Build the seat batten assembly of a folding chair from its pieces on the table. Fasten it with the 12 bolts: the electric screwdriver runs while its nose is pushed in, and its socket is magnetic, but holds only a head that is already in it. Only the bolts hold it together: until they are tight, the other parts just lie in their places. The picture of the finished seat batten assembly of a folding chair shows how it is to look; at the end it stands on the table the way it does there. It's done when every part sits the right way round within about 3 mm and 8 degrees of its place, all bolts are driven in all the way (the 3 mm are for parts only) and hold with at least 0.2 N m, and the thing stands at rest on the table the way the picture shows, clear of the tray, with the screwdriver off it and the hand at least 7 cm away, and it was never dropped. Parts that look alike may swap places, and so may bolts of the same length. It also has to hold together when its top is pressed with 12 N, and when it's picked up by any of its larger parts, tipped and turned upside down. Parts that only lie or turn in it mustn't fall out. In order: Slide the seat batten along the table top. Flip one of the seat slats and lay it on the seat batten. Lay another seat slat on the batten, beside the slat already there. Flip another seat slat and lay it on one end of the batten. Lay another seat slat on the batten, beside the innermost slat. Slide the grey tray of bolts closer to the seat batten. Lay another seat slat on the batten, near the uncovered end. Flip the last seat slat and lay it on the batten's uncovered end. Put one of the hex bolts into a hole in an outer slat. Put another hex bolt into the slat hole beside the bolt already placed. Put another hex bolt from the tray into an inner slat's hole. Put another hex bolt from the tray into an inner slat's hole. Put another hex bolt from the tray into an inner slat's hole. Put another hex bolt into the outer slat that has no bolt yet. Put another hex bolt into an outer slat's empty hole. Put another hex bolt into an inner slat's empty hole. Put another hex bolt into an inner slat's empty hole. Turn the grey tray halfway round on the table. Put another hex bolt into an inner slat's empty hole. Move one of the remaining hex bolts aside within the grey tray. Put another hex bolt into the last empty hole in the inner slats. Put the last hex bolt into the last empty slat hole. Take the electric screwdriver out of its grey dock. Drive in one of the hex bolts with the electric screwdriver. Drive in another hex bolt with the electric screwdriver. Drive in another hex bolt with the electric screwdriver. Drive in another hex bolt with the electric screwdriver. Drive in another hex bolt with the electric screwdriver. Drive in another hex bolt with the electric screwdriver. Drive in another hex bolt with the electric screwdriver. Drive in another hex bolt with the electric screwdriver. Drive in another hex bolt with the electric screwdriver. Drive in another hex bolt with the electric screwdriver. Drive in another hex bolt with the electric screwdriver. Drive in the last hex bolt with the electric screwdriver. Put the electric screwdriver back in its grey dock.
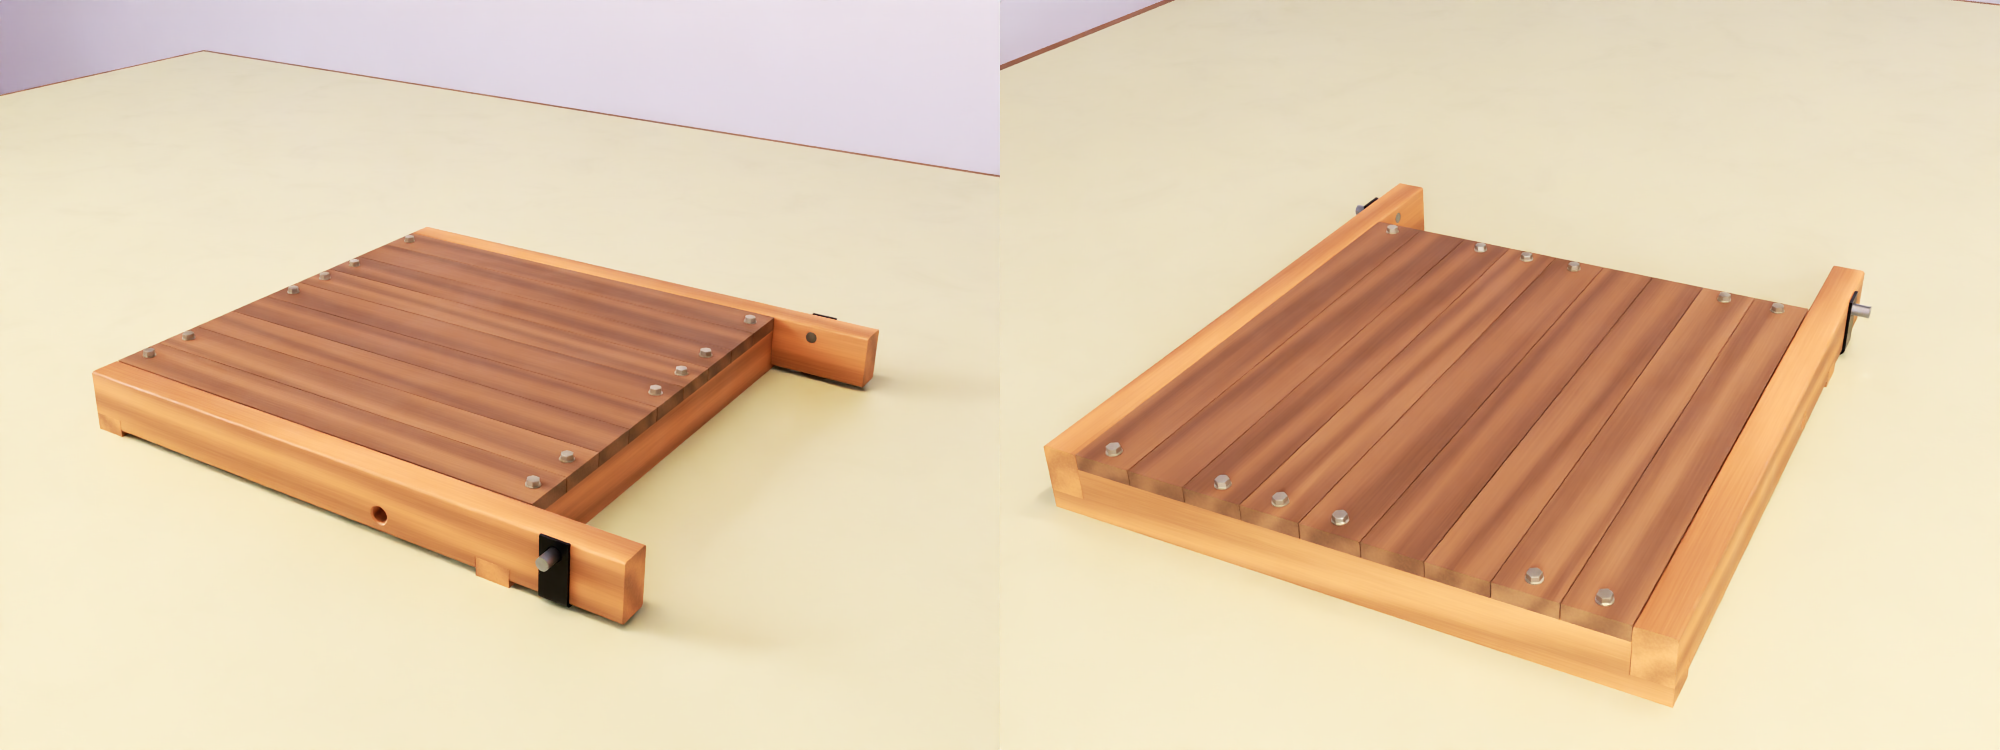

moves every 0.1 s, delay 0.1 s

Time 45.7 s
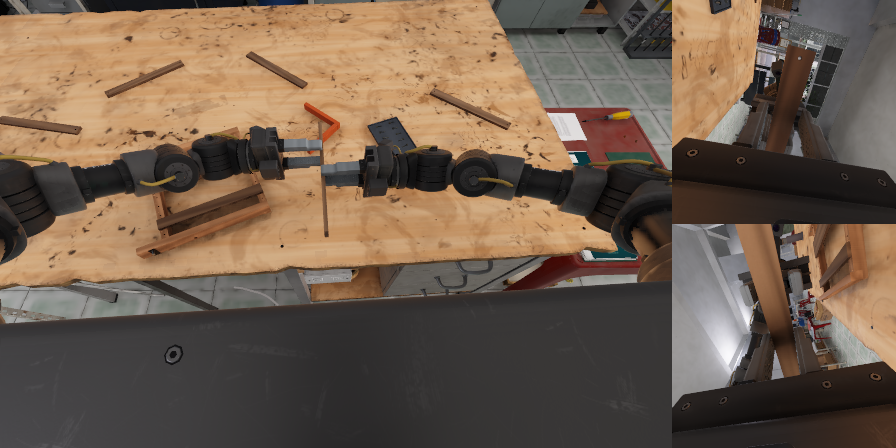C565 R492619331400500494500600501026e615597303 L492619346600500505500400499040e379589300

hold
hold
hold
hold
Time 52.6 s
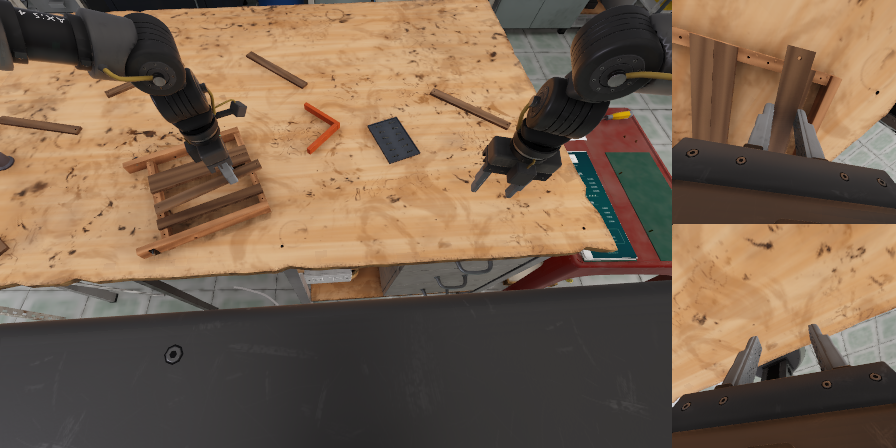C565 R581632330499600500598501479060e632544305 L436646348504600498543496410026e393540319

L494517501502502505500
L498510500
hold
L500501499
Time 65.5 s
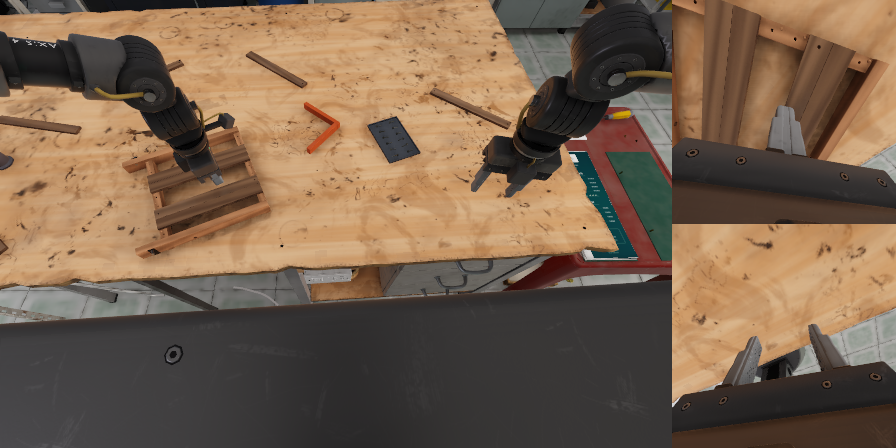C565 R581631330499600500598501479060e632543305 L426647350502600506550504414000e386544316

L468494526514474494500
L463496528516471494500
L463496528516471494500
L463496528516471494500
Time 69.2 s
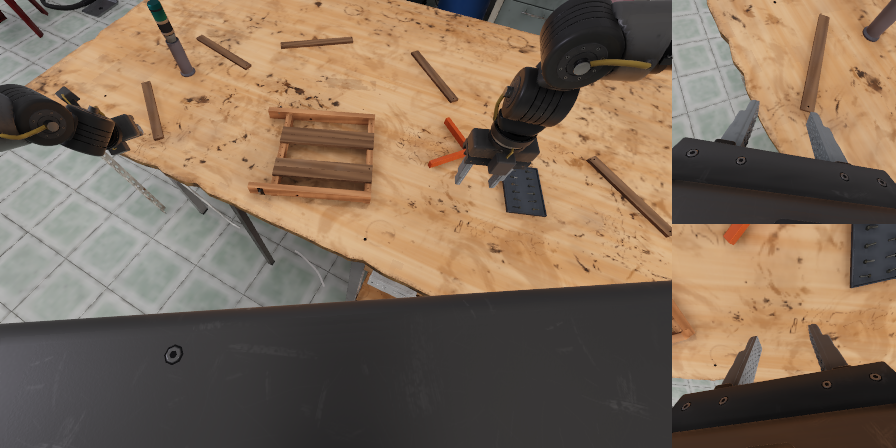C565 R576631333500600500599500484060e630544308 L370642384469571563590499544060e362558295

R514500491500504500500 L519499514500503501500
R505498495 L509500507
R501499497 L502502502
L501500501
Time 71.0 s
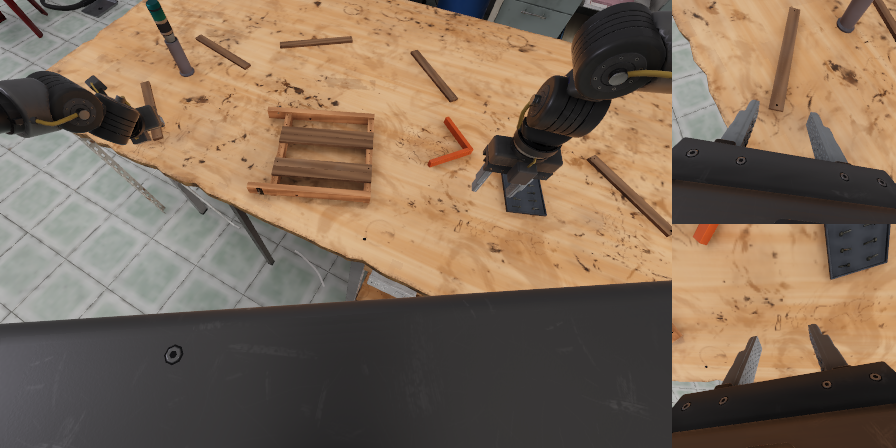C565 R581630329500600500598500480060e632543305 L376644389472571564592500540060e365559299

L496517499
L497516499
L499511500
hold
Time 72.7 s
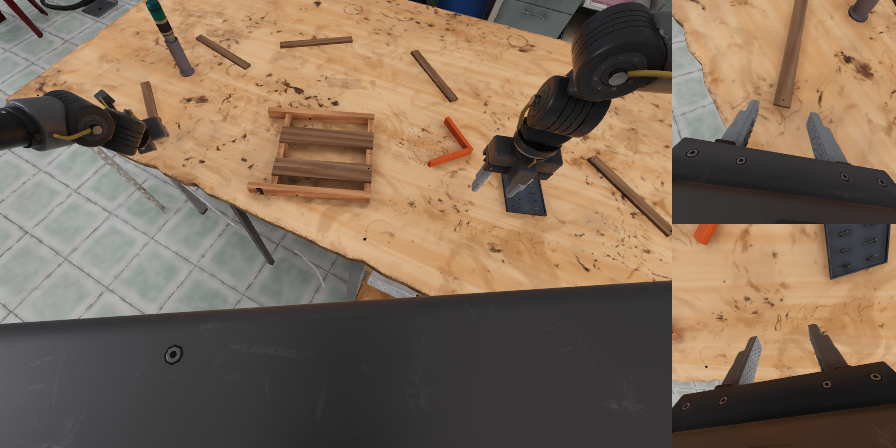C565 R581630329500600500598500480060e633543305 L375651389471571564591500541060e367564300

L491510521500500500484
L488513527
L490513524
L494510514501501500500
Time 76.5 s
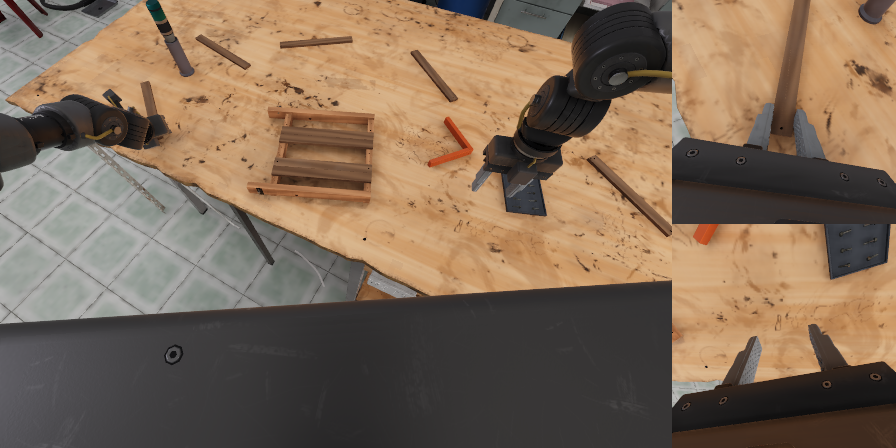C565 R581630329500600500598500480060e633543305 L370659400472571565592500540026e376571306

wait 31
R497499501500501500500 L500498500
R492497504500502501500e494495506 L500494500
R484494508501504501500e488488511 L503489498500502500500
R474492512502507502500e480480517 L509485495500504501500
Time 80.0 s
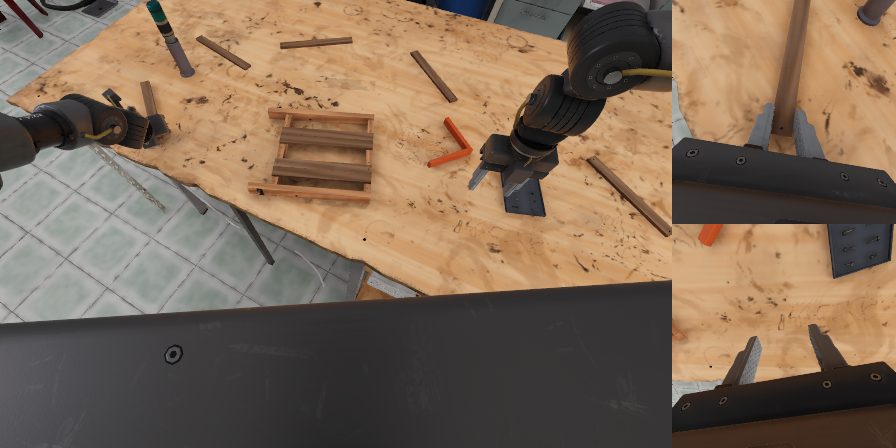C565 R579631331499600500597501477060e632543306 L370659400472571565592500540026e375572305

R466489517502510503500e474480520 L519484490501507501500
R459484523502512503500 L529478488501511502500
R457484524502513504500 L538480482501515503500
R456484522503512504500 L542480482501517503500
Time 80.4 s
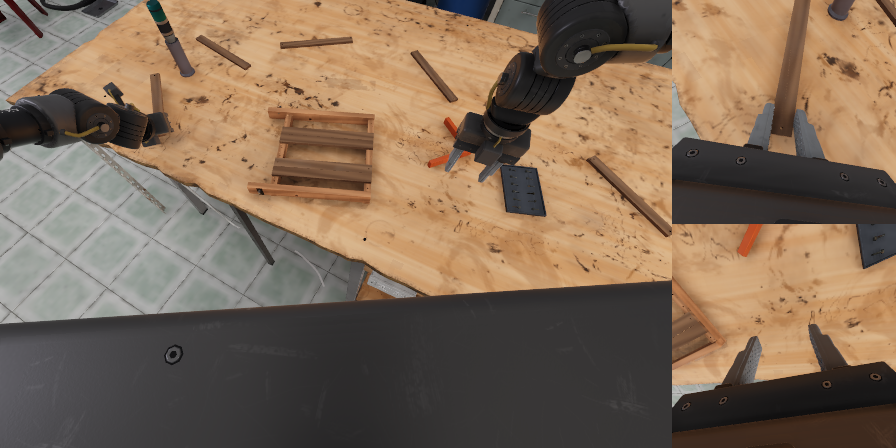C565 R562624340495600504592506461060e618534316 L381649394480569569597503525026e368563301

R456484521503513504500 L546483480501519503500
R454483521503513504500 L547483479501520504500
R454483522503513504500e465489516 L547483479501520504500
R454484524503513504500 L550482479501520504500e496487498
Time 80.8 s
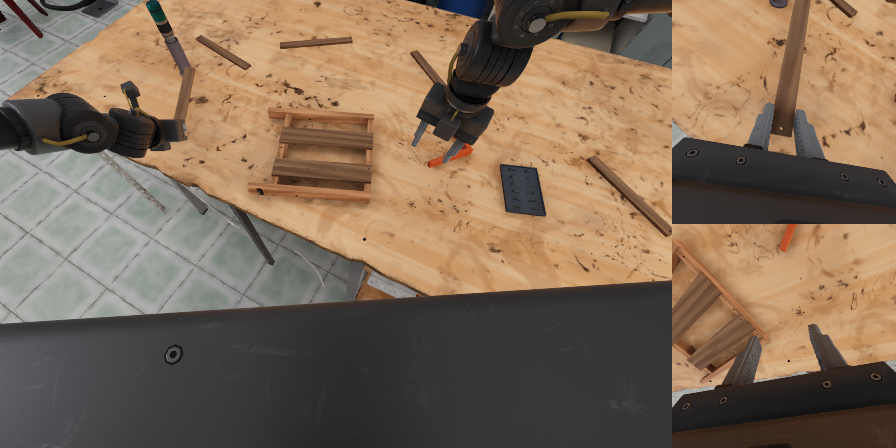C565 R545618348491599508584512447060e608532323 L398643387494568573600507501026e364559298

R455484525503513504500 L551483478501519503500
R456482526503513504500 L553483478501519503500
R457482525503513504500 L550484478501519503500
R456484524503513504500 L548483478501520503500e503489504
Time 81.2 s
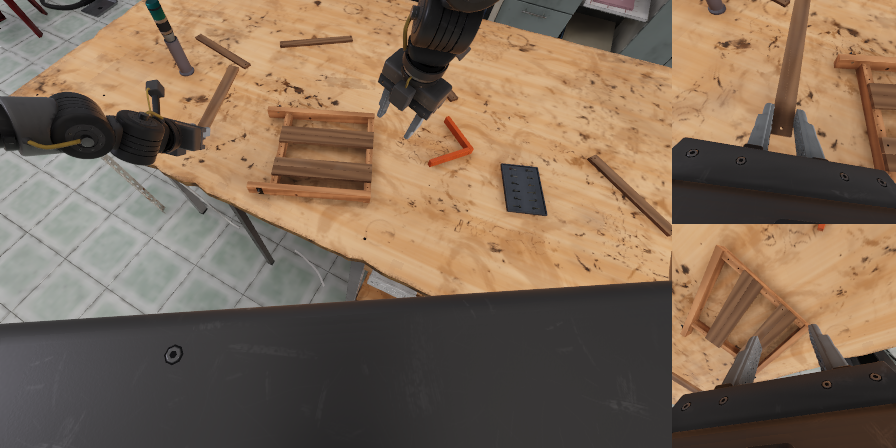C565 R524609360488598515570519431060e588527330 L421634376513567573595513471026e363553298

R456488524503513504500e459495508 L547483478501520504500
R458490524502511503500 L548483479501520504500
R465496521502509503500 L548482479501520503500
R474507516502507502500 L545486477501519503500
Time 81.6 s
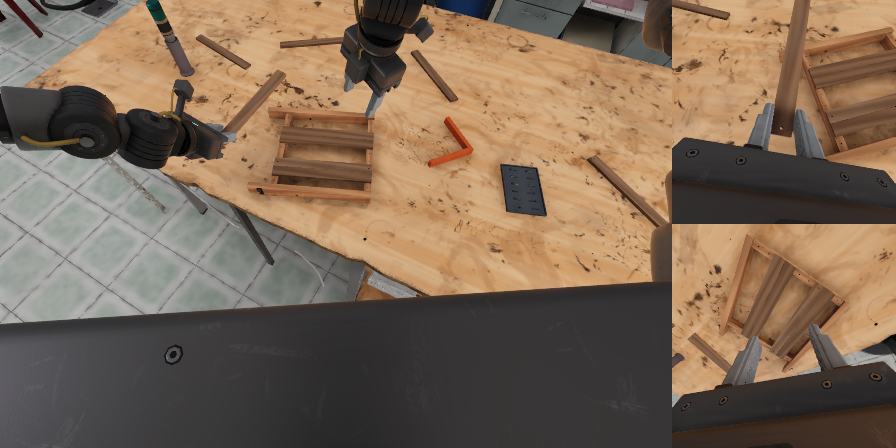C565 R507606369486597519557524421060e572526333 L441628367530567568582519446026e367548301

R483512512502504502500 L545485477501519504500
R491516509501502501500 L547485477501519504500
R498515505 L544484479501518503500
R500512502 L539484481501516503500
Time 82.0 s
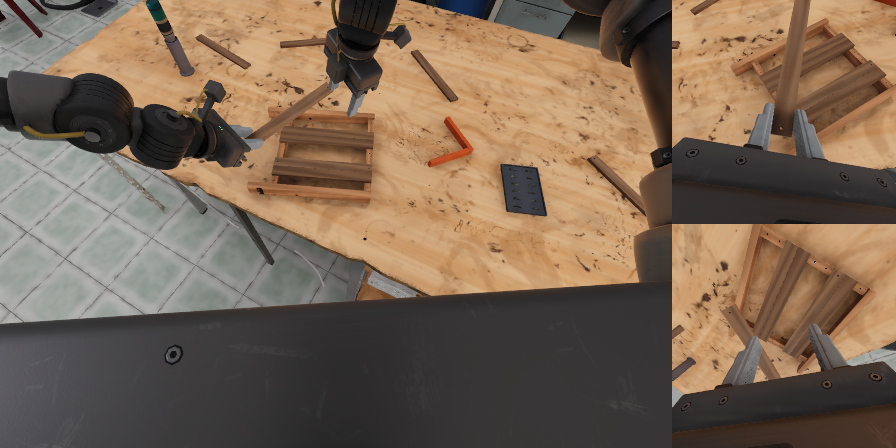C565 R502612373486597521553525419060e566531334 L459621358543568559563524426026e372544306

R500507501 L531487484500512502500e517486512
L523491488500508501500
L513496493500505501500
L505498497
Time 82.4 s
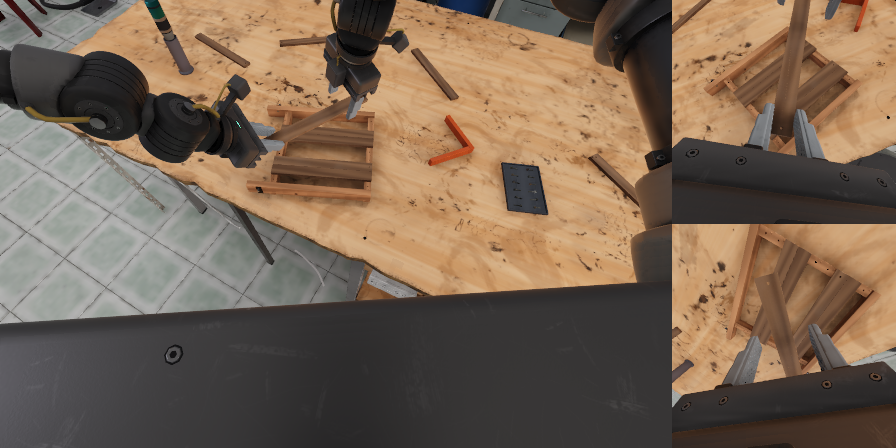C565 R502612374486597521553526419060e566531334 L469616352549569553552526419026e378539310

hold
hold
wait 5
R500500500500500500490
R500502499
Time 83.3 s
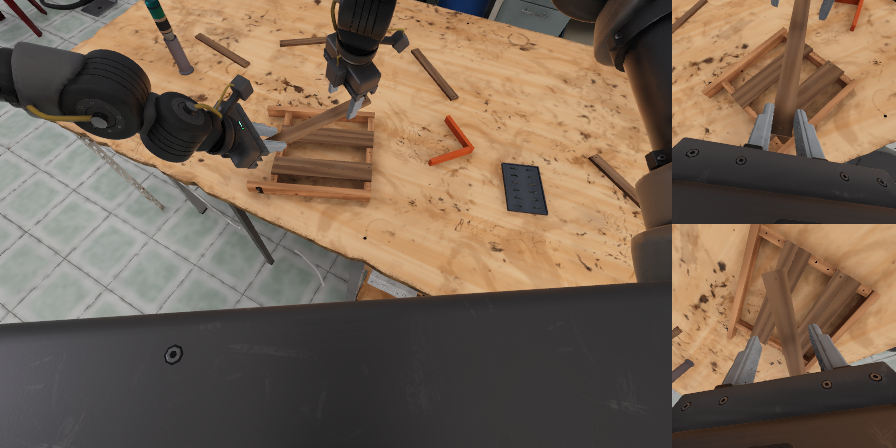C565 R502612374486597521553526419060e566531334 L470616352549569553552525419026e378539310

R499506499500501500480
R499509498
R500511498
R500510499
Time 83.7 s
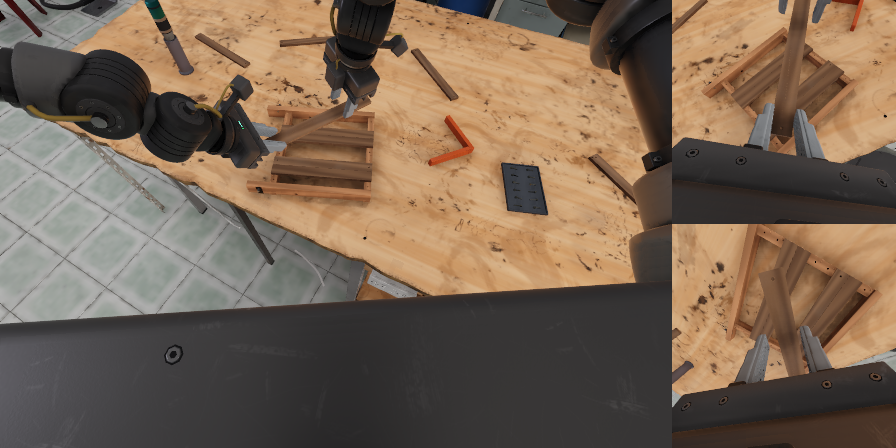C565 R502615373486597521552526419040e566533334 L470616352549569553552525419026e378539310

R500507501
R499503501
hold
hold
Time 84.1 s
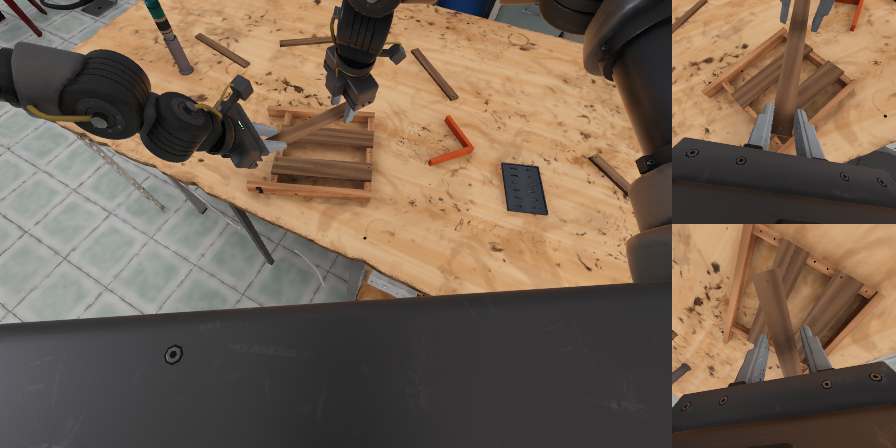C565 R502618373486597521552526419040e565535335 L470616352549569553552525419026e378539310

hold
hold
R500500500500500501475
hold
hold
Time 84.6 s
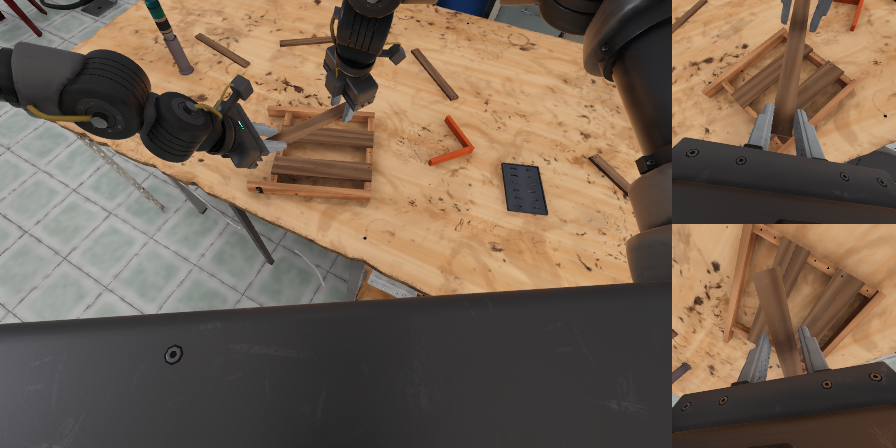C565 R502618373485597521552526419029e566535335 L470616352549569553552525419026e378539310

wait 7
L500499500500500500522
hold
hold
hold
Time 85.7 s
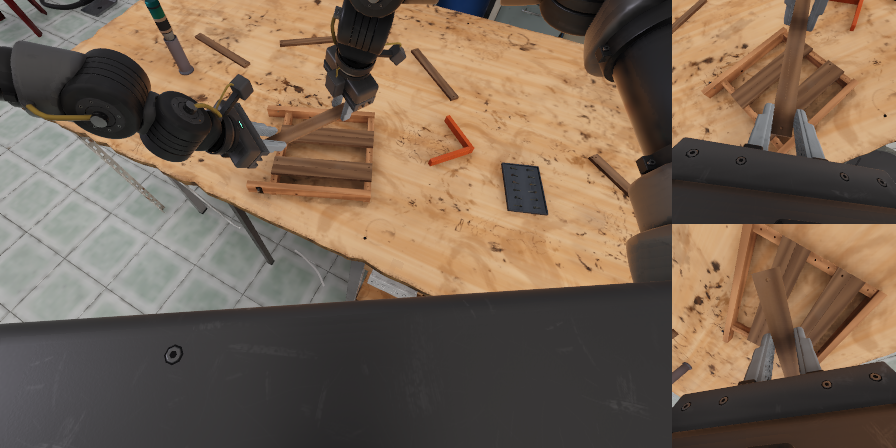C565 R502618373485597521552526419026e566535335 L470616352549569553552525418034e378538310

hold
hold
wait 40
L500498499500500500505
L499495497
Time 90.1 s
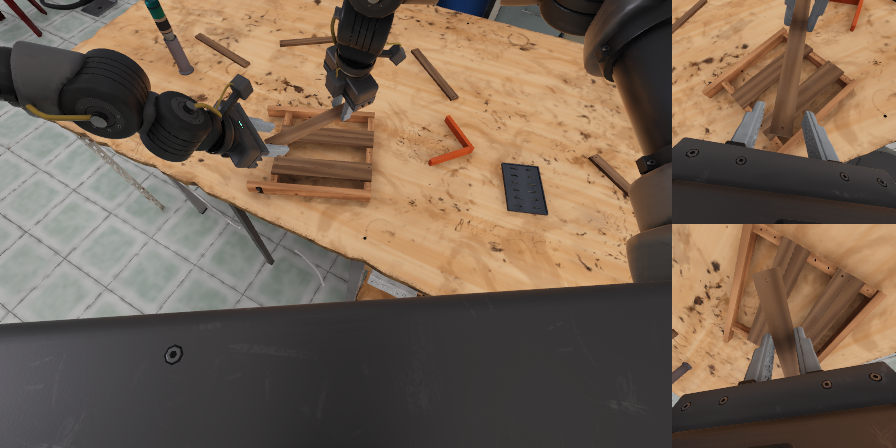C565 R502618373485597521552526419026e566535335 L470616352549569553552525418048e378538310

R500500499 L496489494500500500505
R500501499499501500500 L493483492500499500500
R501504499498504499500 L488481489498496500504
R502509498497508499500 L482484486495492500500
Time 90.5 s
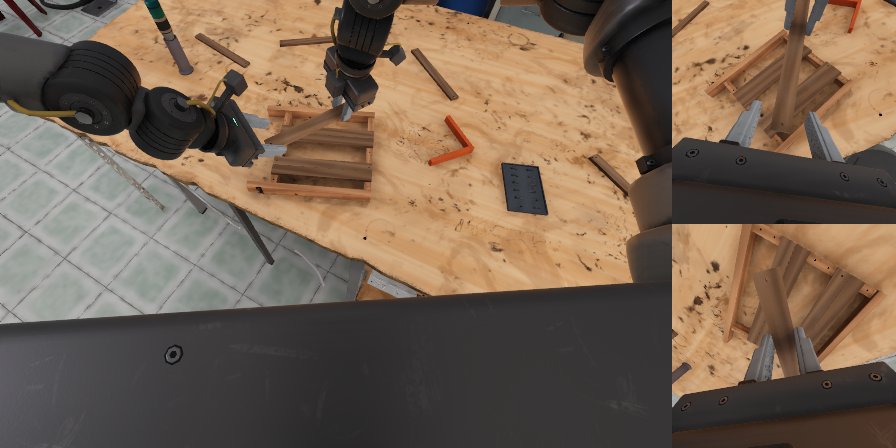C565 R502618373485597521552526418026e566535335 L468612350549569553552525419055e376535308

R503516497495513498500 L474492483491487500500
R505523497493519498500 L467502481487481500500e500473492
R506529497491524498500 L461511480484476501500
R507532496490526497500e480516500 L457515481482473501500e499487495
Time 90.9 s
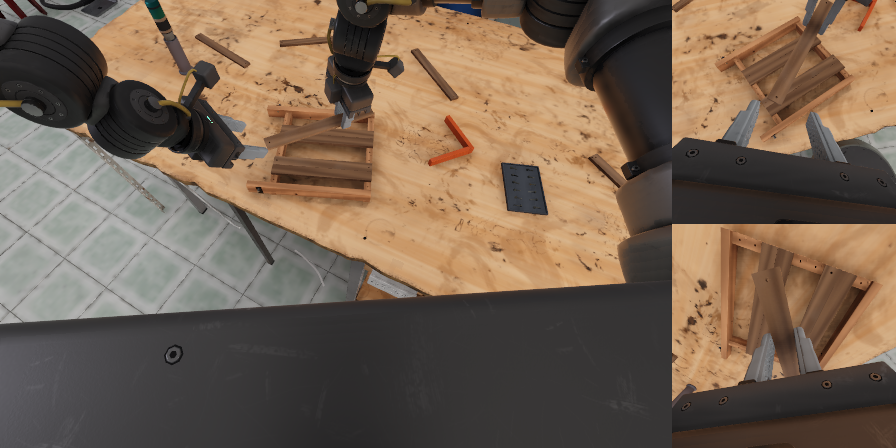C565 R504626372492599515532517407026e560542336 L456609342538577552570514430059e374523304

R507533495490526497500 L454518482481472501500
R504532496492523497500 L454519482481472501500e491503493
R502531496494518498500 L454519481481472501500
R502525497496511499500 L456519480481471501500e489508492
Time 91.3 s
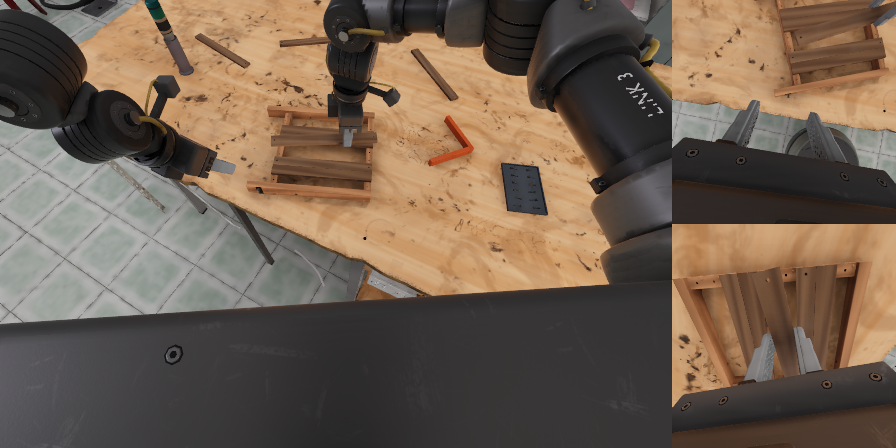C565 R506640371499600503498503400026e552551335 L437616335518589541592500460059e370523300

R502518498498506500500 L457519479481471501500e486512491
R502512499499503500500 L457519477480472501500
R501507500 L458519477481473501500
L462518480483475501500e486517489
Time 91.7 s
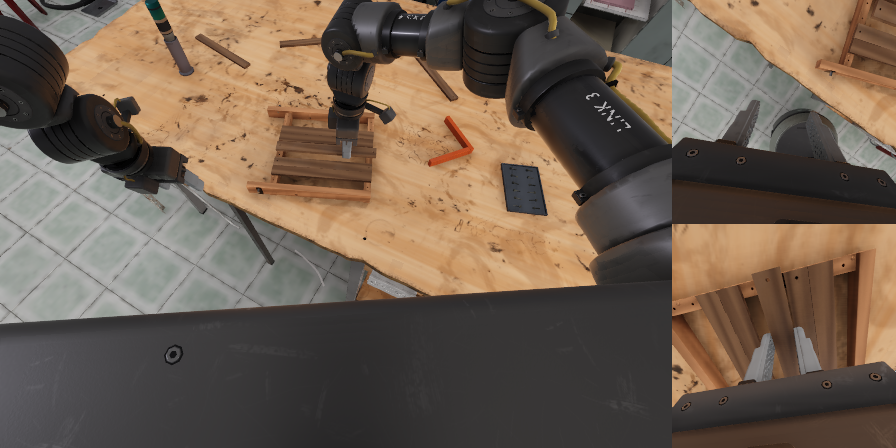C565 R506648370500600500489500401026e550556335 L419624326505598520600495501059e363528295

R500500500 L469515483485478501500
L477510488489484501500
L485506492493490501500
L494502496
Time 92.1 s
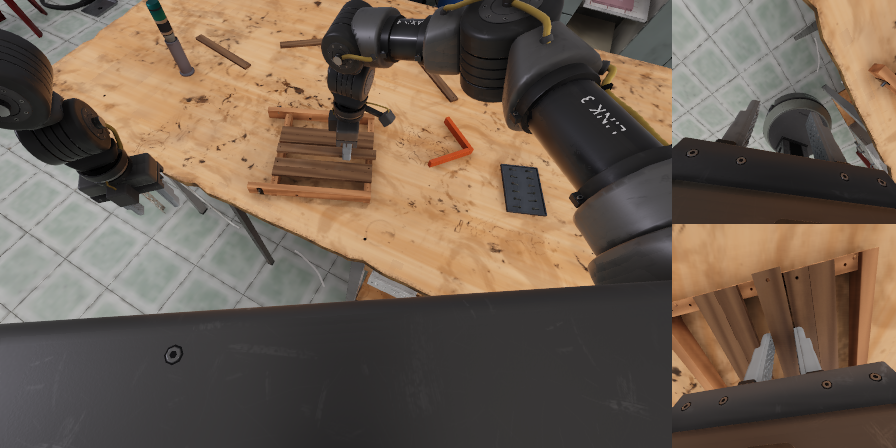C565 R506648370500600500489500401026e551556334 L407630320501600501596499529059e360534292

hold
L500500500
hold
hold
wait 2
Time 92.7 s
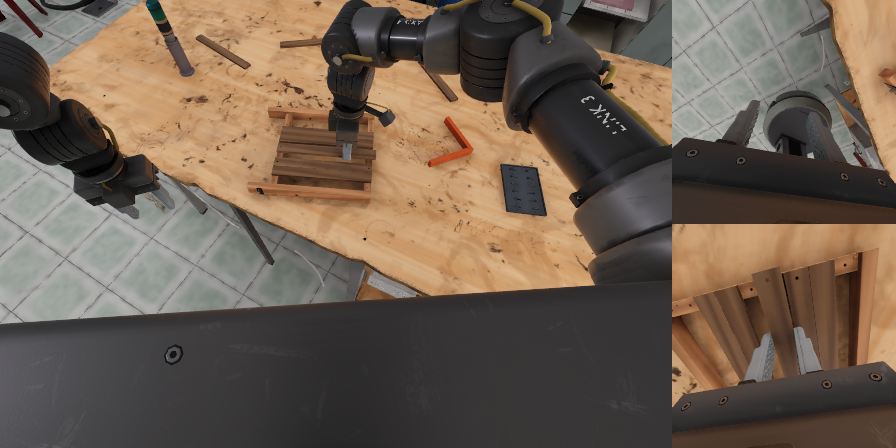C565 R506648370500600500489500401026e550556335 L406631319501600500595499531059e359534292

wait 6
R499501500
R498504501
R497507501500499500500
R497509501
R497508501
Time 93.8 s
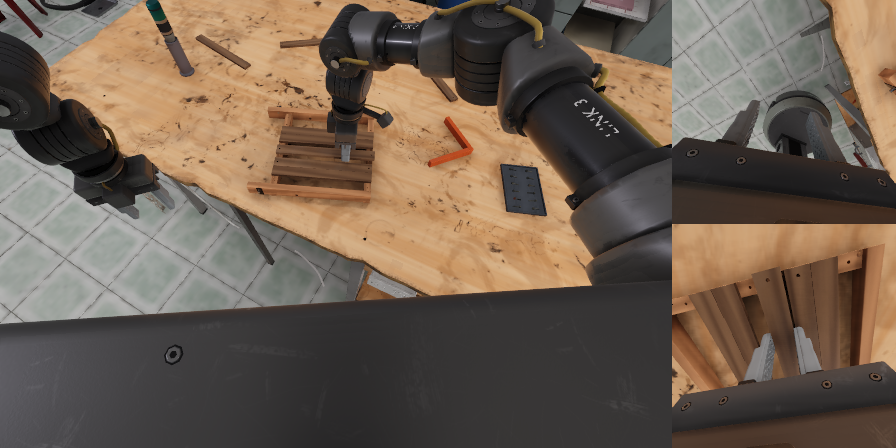C565 R505651370500600499490499400026e548558334 L406631319501600500595499531059e359534292

R498506501
R500504500
R501502498
R501500497
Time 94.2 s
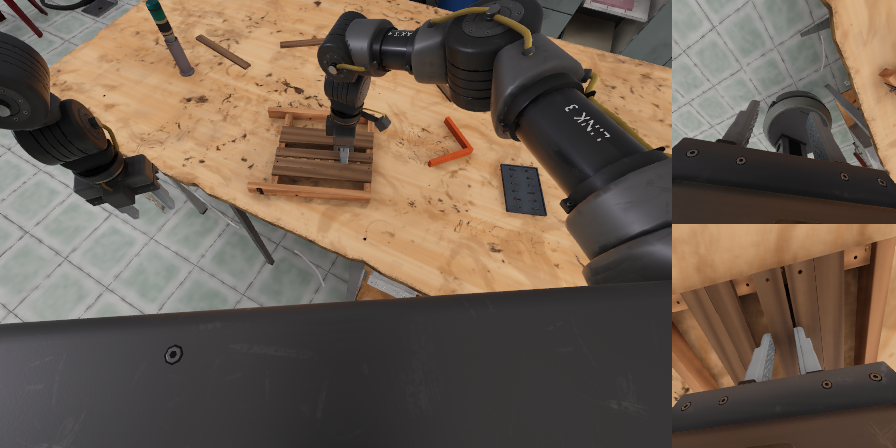C565 R505653370500600500490500400026e547559334 L406631319501600500595499531059e359534292

R500500497
R500500498
hold
hold
hold
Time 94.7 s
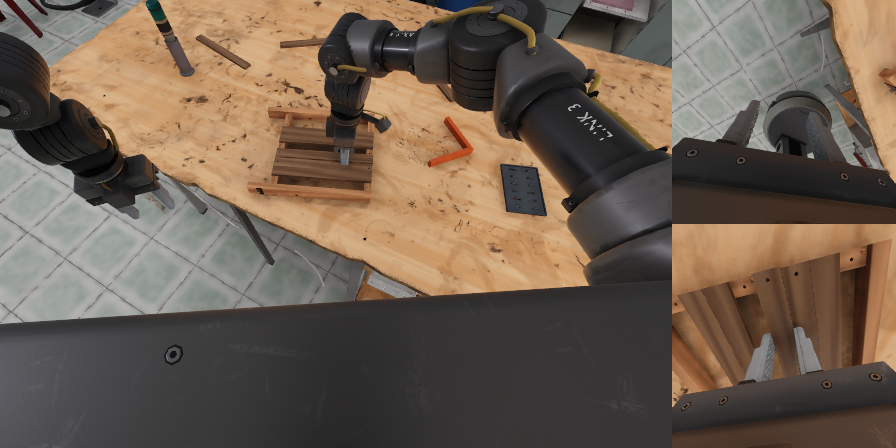C565 R505653370500600500490500401026e548559334 L406631319501600500595499531059e359534292

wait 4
R499500500
hold
R499500500
R499500500500500500514
R499500500500500500510
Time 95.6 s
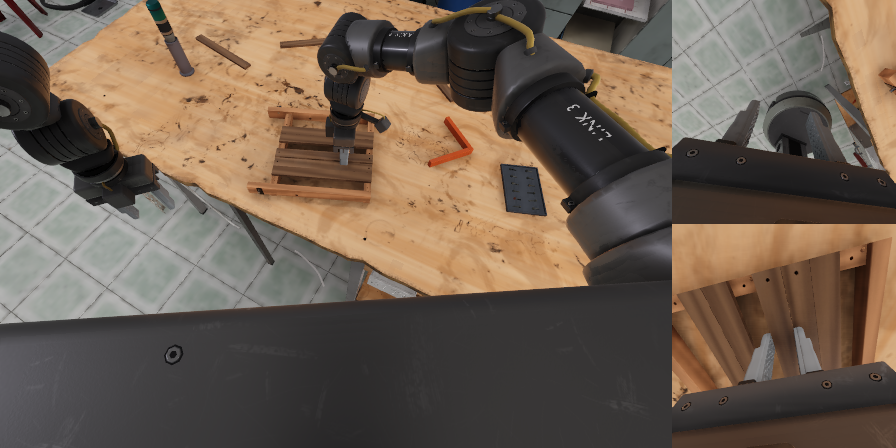C565 R505653370500600500490500401026e547559334 L406631319501600500595499531059e359534292

hold
hold
hold
R501498500
R500494499
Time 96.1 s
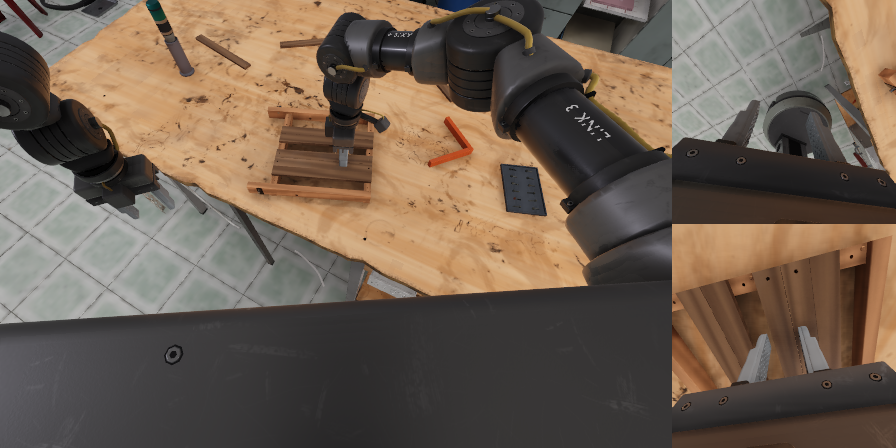C565 R504653370500600500490500400036e547559334 L406631319501600500595499531059e359534292

R497492500
R492492502
R492495502
R496498501
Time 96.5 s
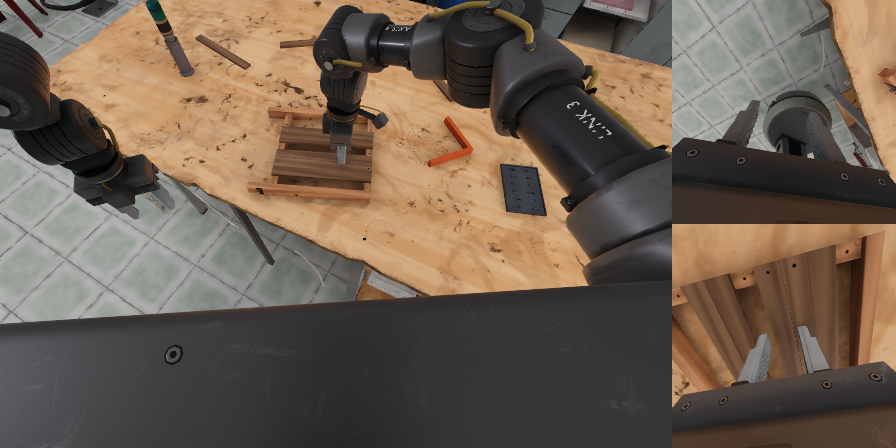C565 R502650370500600500490500400036e546558334 L406631319500600500595499531059e359534292

hold
R501500500500500500464
hold
hold
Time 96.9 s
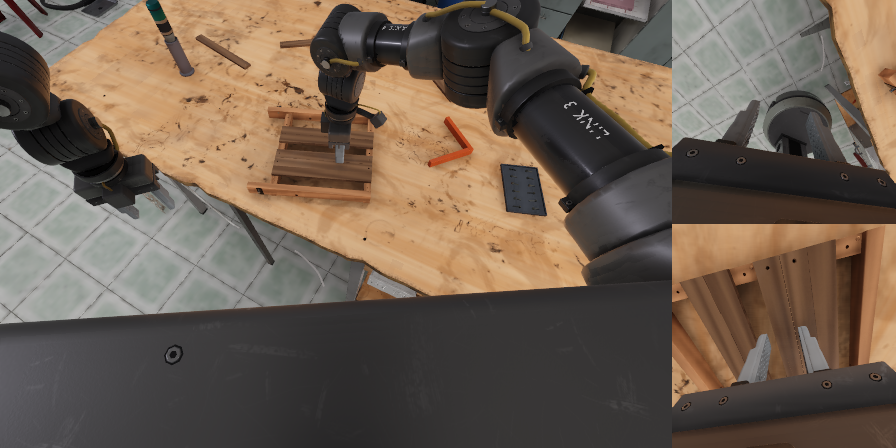C565 R502650370500600500490500401036e545558334 L406631319501600500595499531059e359534292

hold
hold
hold
hold
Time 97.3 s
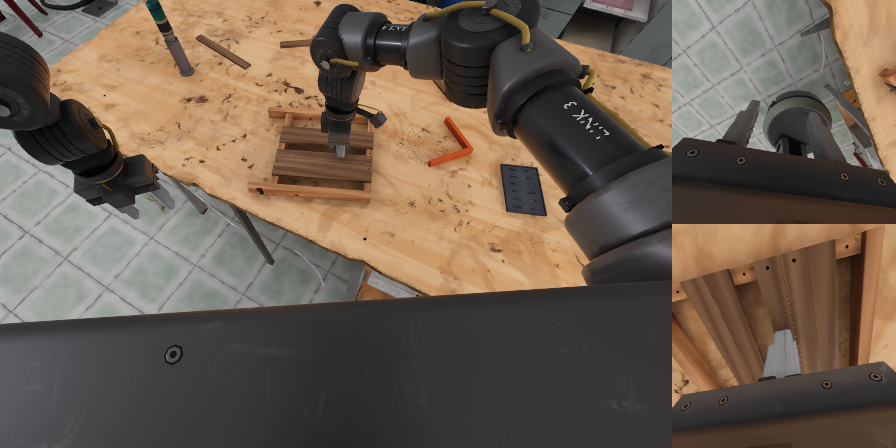C565 R502650370500600500490500401000e545558334 L406631319501600500595499531059e359534292

R500503500
R500507500
R501508500
R501507500
hold
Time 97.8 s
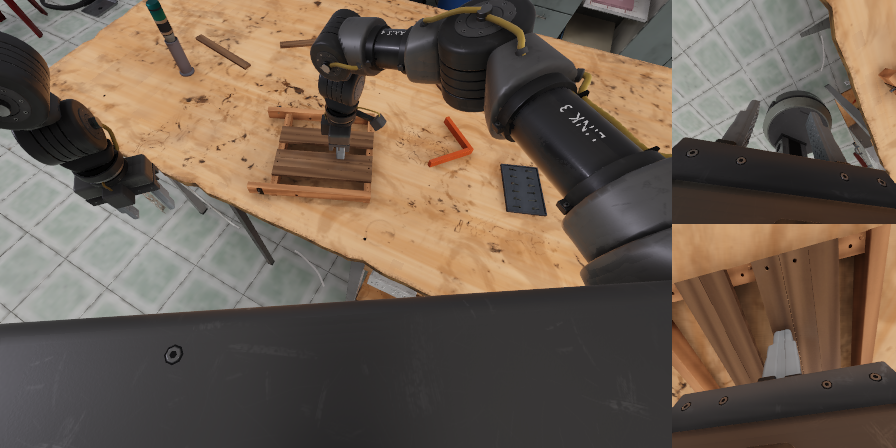C565 R502652370500600500490500400000e545560333 L406631319501600500595499531059e359534292

R500502500
hold
hold
hold
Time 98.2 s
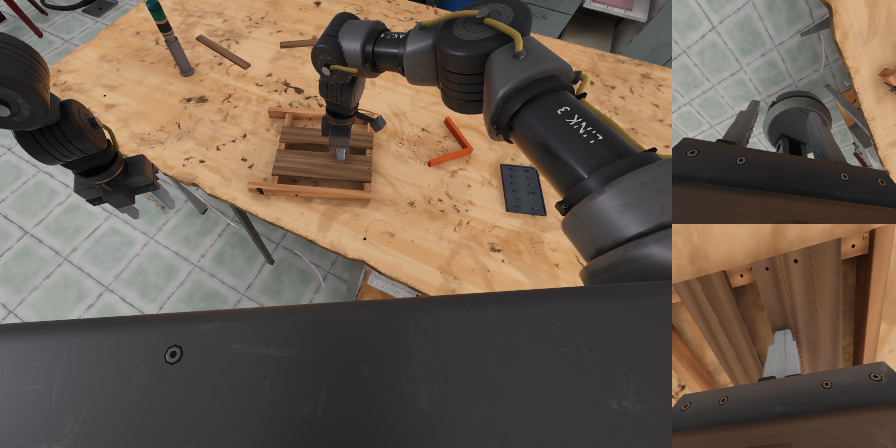C565 R502653370500600500490500401000e544560333 L406631319501600500595499531059e359534292

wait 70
L500499500
R500498500 L500495500
R500494500 L500490501
R504488500501498500500 L500481500
R511484499502496500500 L500473499
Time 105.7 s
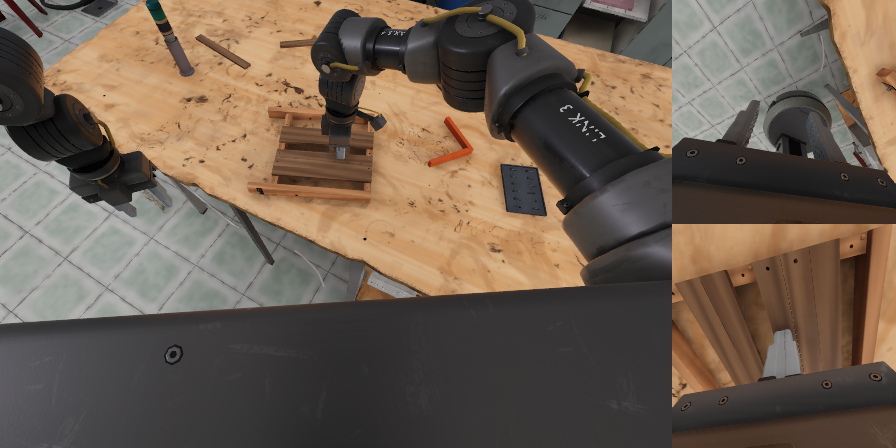C565 R503651370500600500491500400000e546558333 L406627319501600500595499531059e359531290

R522482497503493499500 L500468499
R532483496504490497500 L500468499
R543484497505486496500 L500474499
R550486497506483496500e551479501 L500483499
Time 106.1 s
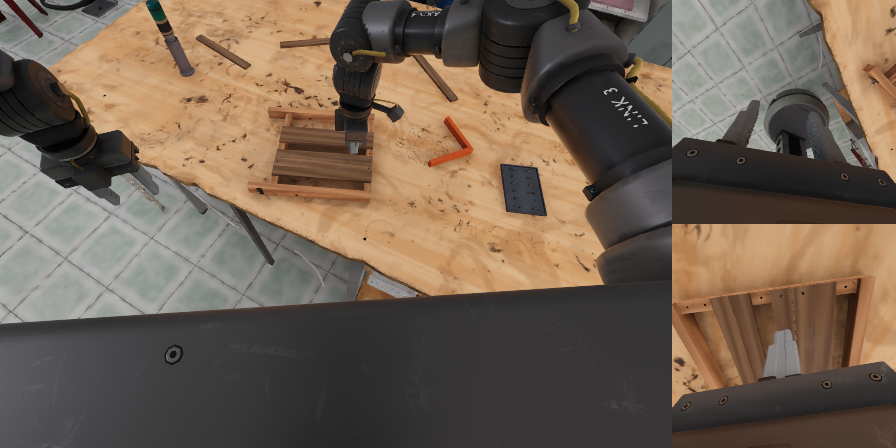C565 R515644369503600506505506400000e561551336 L406614319501600500595499531059e358525287

R553490497506482496500 L501492499e502492499
R553492496507482496500
R553491496507482496500 L500499500
R553490496507482496500
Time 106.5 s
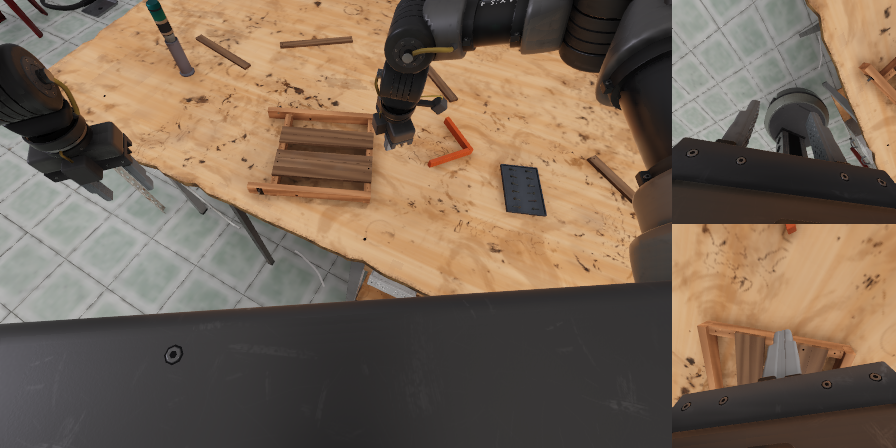C565 R534640368505598517529514405000e577546335 L406612319501600500595499531059e358523286

R553489497507482495500
R553488498507482495500
R552488498507482496500e551487477
R552488497507482496500
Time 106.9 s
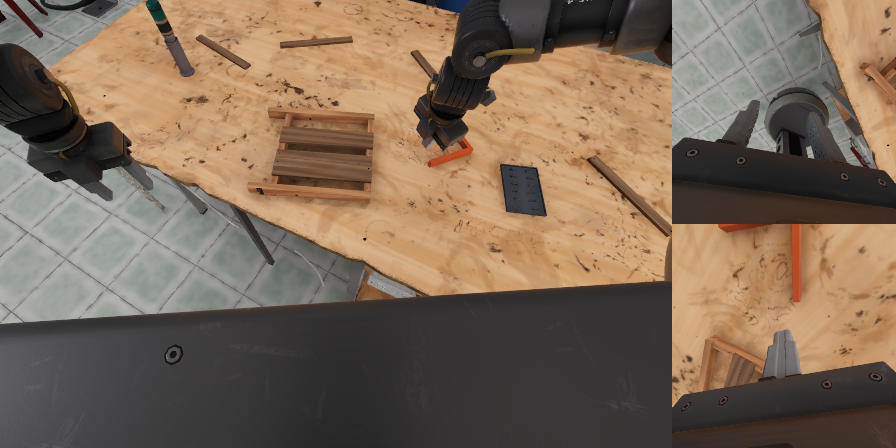C565 R559635366505595530556522420000e605539325 L406612319501600500595499531059e358523286

R552490497507482496500
R553492497507482495500
R552492498507482495500
R553490497507482496500
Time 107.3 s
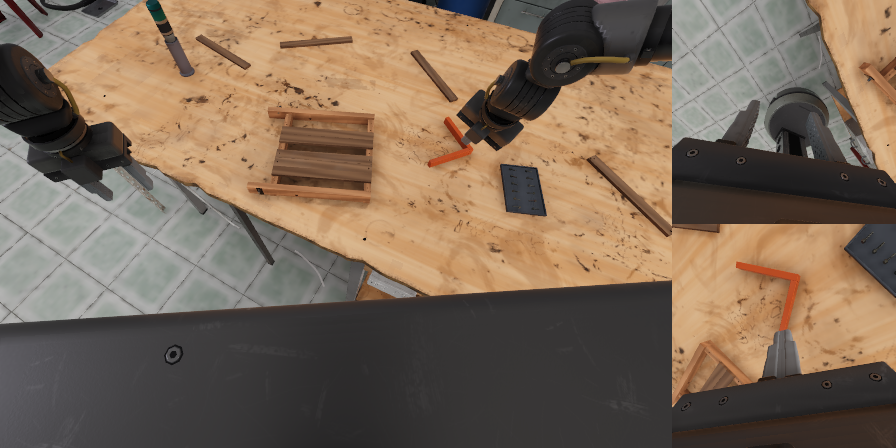C565 R581631365502591540576524440000e627539310 L406612319501600500595499531059e358523286

R552490497507482496500e547503449
R552490496507482496500
R550490497507482496500
R551490497508481495500
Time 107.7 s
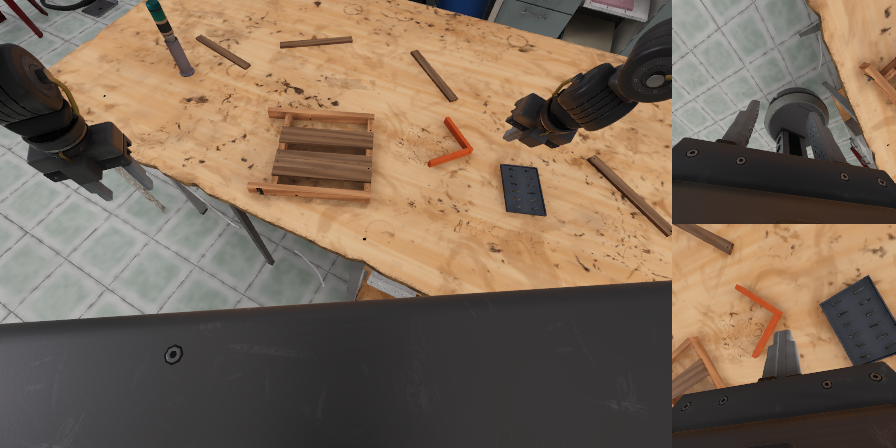C565 R603627364496587549590525464000e645541288 L406612319501600500595499531059e358523286

R551489498508481495500
R553489498508481496500
R553489497507482496500
R553490495507482495500
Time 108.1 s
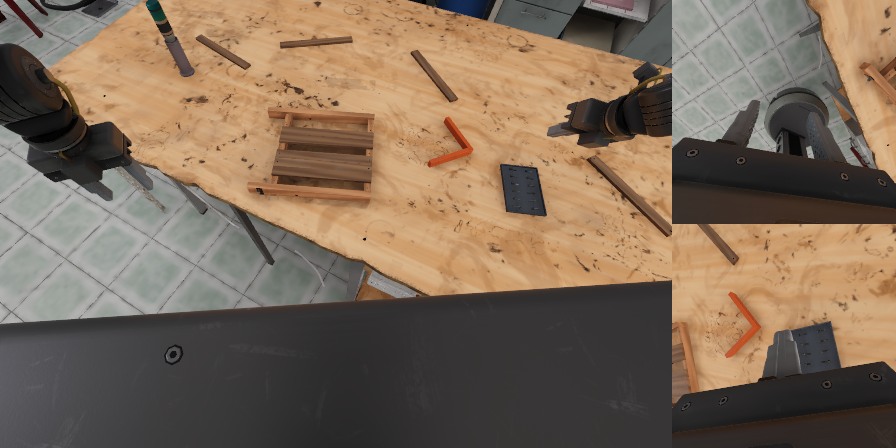C565 R625622362487582556597521492000e654546268 L406612319501600500595499531059e358523286

R551490494508482495500
R552489492508481496514
R550488493507481496508
R549487494507482495526
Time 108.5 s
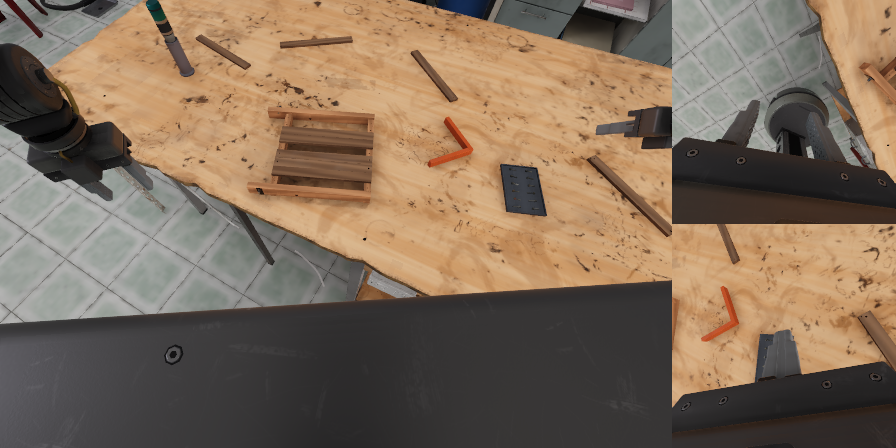C565 R644618360477577560597515517000e656549258 L406612319501600500595499531059e358523286

R549488495507482495500
R551488494507482496540
R545490495507483496533
R538493496506486496528
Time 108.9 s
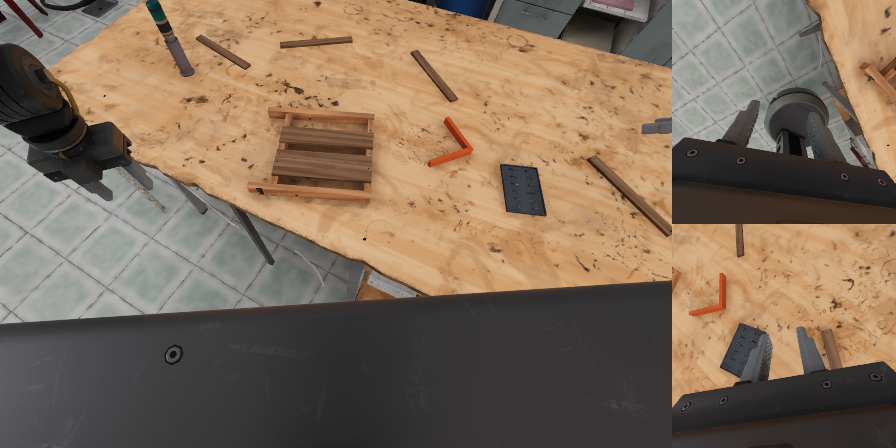C565 R666612357465572560589505545046e655548261 L406612319501600500595499531059e358523286

R528495498504490497500
R519495500503493498500
R510497500
hold
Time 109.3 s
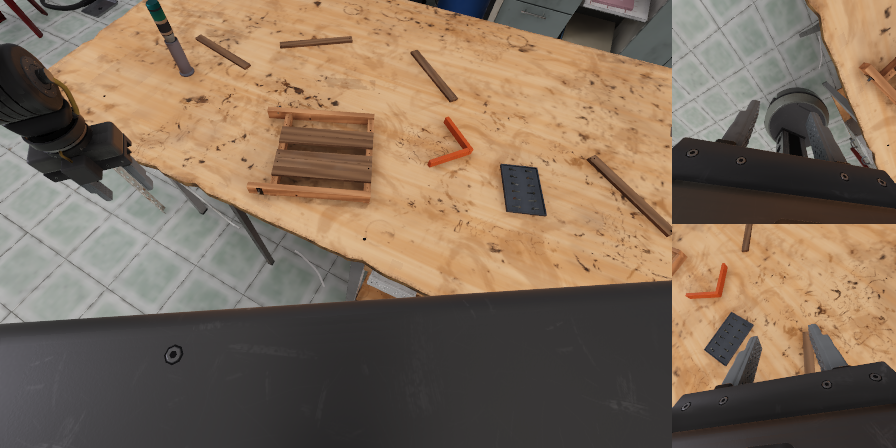C565 R675611356460570559583500555060e653546270 L406612319501600500595499531059e358523286

R500500500
hold
hold
B500500499
R503500496 L503500502 B500500489
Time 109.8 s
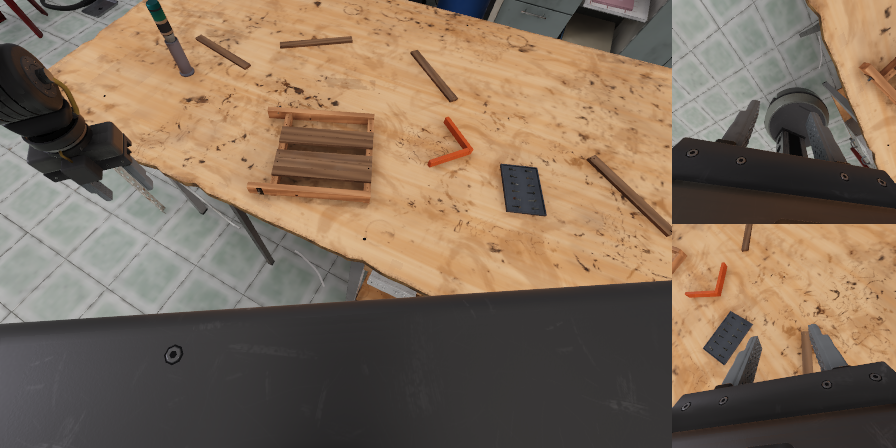C565 R675611356461570559583500555060e653546271 L406612319501600500595499531059e358523286

R513500483500502500500 L510500509500502500500 B500500471
R526501466500505500500 L519500517500505500500 B500500455
R532502458500507500500 L525499519500507501500 B500500449
R522502471 L519498512500505501500 B500500456
